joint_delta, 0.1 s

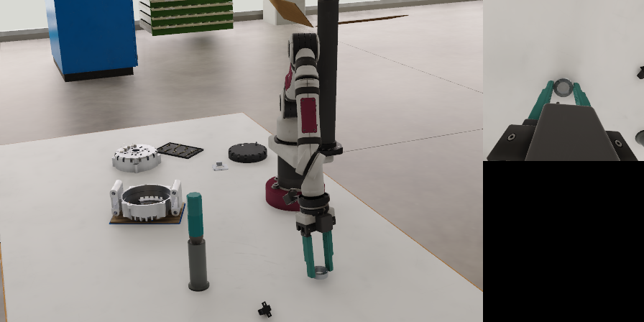R joints -69 44 101 3 32 -49, 138 425 792, -4 16 -99, 98 19 -1, 39. Camera 748 1583 1561, -32 -87 -36, -93 36 -2

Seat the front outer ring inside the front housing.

R500489499492514501490
